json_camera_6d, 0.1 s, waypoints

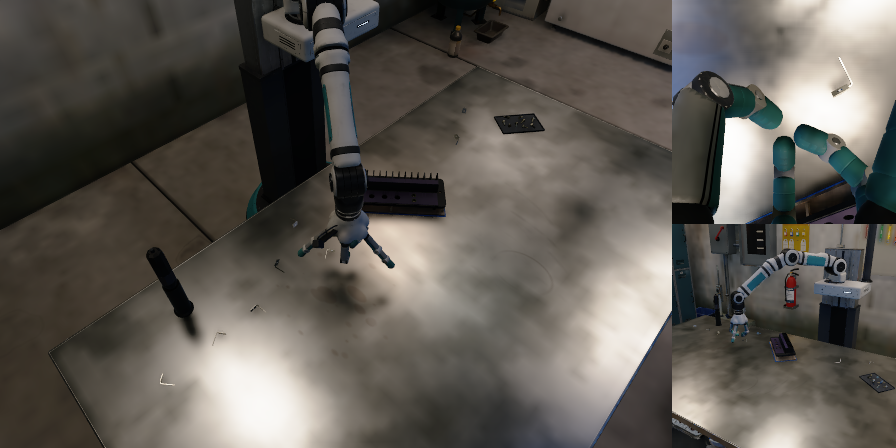R 30 68 1139, 1 64 77, 17 -76 63, 16, tips 0 -16 133, 113 -37 129, 10 12 132, -9 13 132, -113 -37 129. Base. Camera 973, -1 -65 -76
{"arm": {"position": [0.030, 0.068, 1.139], "rotation": [-0.986, -0.120, 0.116, 0.166, -0.758, 0.631], "gripper": 0.016, "thumb": [0.000, -0.016, 0.133], "index": [0.113, -0.037, 0.129], "middle": [0.010, 0.012, 0.132], "ring": [-0.009, 0.013, 0.132], "little": [-0.113, -0.037, 0.129]}, "base": [0.000, 0.000, 0.000]}

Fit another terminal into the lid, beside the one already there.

{"arm": {"position": [0.000, 0.066, 1.183], "rotation": [-0.986, -0.120, 0.116, 0.167, -0.755, 0.634], "gripper": 0.016, "thumb": [0.000, -0.016, 0.133], "index": [0.113, -0.037, 0.128], "middle": [0.009, 0.012, 0.133], "ring": [-0.010, 0.013, 0.133], "little": [-0.113, -0.037, 0.129]}, "base": [0.000, 0.000, 0.000]}
